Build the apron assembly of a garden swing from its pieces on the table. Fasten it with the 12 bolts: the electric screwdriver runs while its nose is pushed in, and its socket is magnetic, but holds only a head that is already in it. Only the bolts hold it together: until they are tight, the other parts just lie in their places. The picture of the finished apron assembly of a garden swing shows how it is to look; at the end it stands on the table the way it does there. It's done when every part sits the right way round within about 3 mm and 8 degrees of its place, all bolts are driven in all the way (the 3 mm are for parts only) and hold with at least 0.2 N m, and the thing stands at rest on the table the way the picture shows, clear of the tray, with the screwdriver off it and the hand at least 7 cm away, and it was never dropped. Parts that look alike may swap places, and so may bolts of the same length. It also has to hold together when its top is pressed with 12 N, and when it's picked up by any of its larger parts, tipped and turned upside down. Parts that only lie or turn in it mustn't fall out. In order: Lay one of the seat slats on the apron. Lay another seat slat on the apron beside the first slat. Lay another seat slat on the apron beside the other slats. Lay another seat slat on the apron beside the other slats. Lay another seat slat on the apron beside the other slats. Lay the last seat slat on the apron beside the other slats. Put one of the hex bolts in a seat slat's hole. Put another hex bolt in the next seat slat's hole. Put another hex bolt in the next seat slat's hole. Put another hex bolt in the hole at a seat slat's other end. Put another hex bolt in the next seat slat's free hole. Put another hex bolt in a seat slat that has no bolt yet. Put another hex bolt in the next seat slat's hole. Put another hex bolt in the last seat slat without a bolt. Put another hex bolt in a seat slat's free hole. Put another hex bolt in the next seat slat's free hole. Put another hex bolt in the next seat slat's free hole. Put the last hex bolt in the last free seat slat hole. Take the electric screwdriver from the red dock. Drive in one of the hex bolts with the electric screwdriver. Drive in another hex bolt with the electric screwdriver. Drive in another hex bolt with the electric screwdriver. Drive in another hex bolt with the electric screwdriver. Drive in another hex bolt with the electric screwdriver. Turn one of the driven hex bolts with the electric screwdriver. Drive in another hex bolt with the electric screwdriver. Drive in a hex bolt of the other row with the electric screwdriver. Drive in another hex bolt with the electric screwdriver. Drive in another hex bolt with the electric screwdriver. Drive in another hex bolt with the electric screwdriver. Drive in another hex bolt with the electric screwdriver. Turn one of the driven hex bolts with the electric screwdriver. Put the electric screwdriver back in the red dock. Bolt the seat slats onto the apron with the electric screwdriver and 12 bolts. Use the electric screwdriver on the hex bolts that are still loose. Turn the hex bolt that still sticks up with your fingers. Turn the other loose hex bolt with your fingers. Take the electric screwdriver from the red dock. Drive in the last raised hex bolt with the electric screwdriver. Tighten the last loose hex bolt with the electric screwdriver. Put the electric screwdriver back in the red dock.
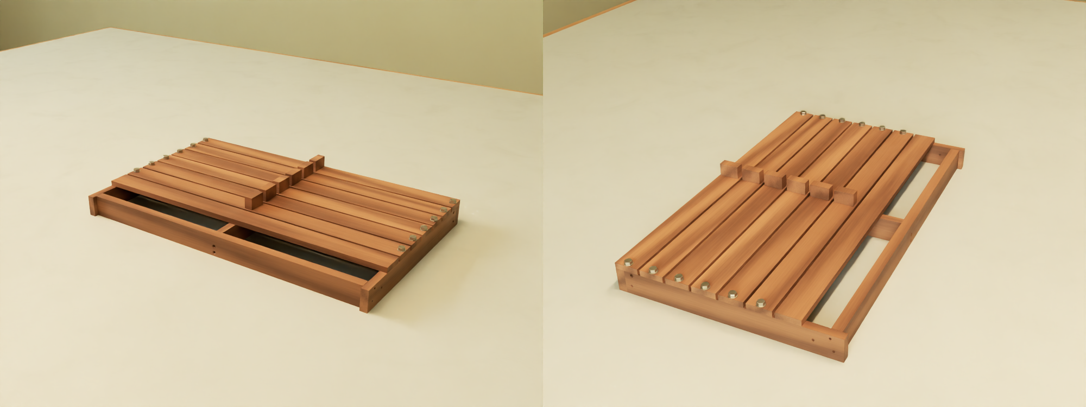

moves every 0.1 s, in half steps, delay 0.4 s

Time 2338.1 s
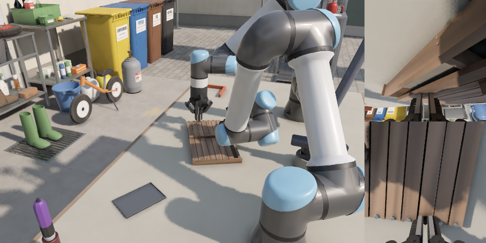C528 R516662564499600499402499481006 L541662545454568557422500437008

hold
hold
hold
hold
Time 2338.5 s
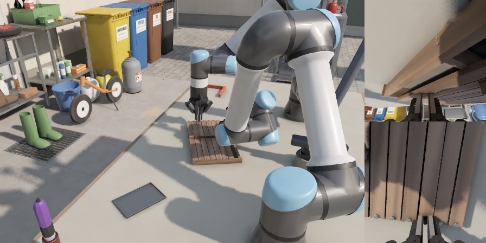C528 R516662564499600499402499481005 L541662545454568557422500437008

hold
hold
hold
hold
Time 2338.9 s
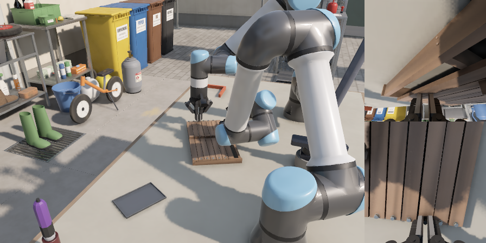C528 R516662564499600499402499481005 L541662545454568557422500437008

hold
hold
hold
hold
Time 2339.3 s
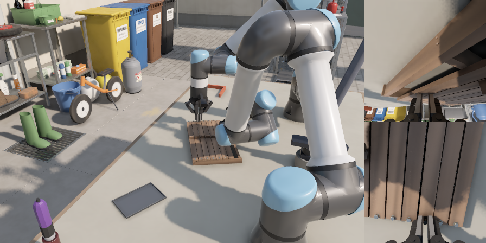C528 R516662564499600499402499481005 L541662545454568557422500437008

hold
hold
hold
hold
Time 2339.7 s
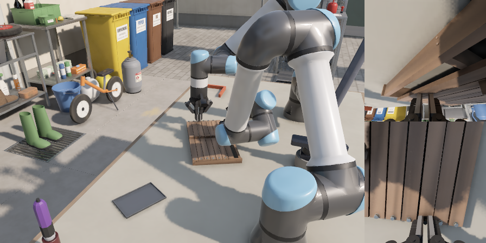C528 R516662564499600499402499481005 L541662545454568557422500437008

hold
hold
hold
hold
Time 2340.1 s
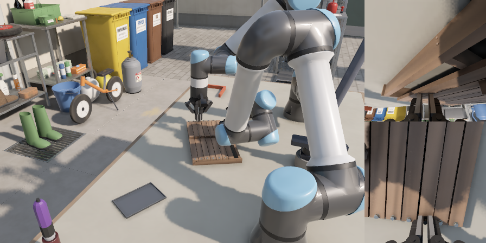C528 R516662564499600499402499481006 L541662545454568557422500438008

hold
hold
hold
hold
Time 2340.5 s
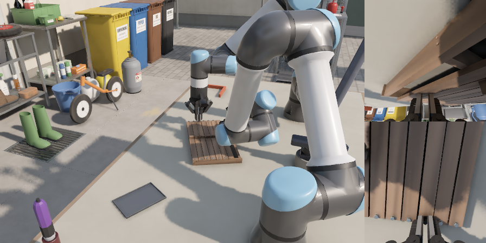C528 R516662564499600499402499481006 L541662545454568557422500438008

hold
hold
hold
hold
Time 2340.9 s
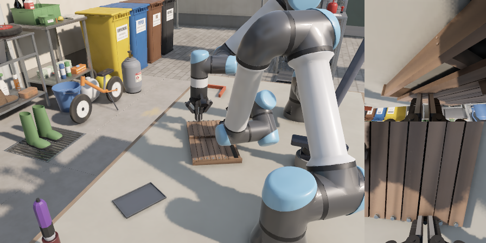C528 R516662564499600499402499481006 L541662545454568557422500438008

hold
hold
hold
hold
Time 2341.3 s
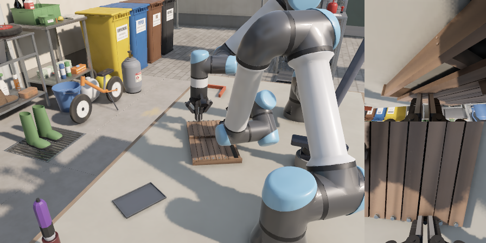C528 R516662564499600499402499481006 L541662545454568557422500438008

hold
hold
hold
hold
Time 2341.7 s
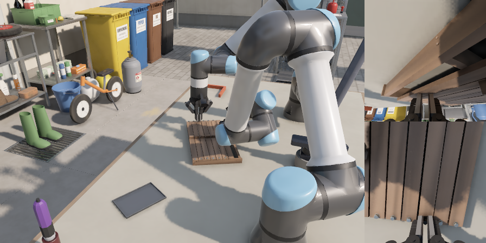C528 R516662564499600499402499481006 L541662545454568557422500438008

hold
hold
hold
hold
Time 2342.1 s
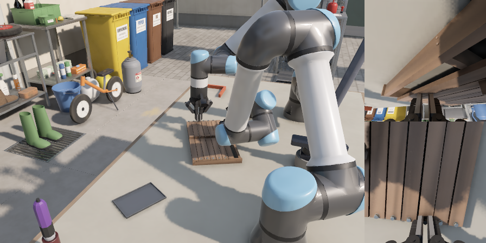C528 R516662564499600499402499481006 L541662545454568557422500438008

hold
hold
hold
hold
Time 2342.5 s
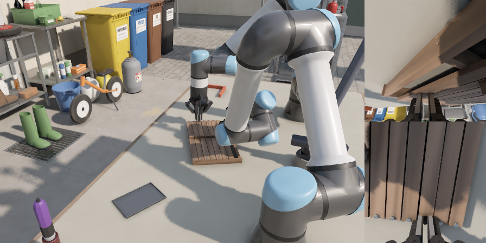C528 R516662564499600499402499481006 L541662545454568557422500438008

hold
hold
hold
hold
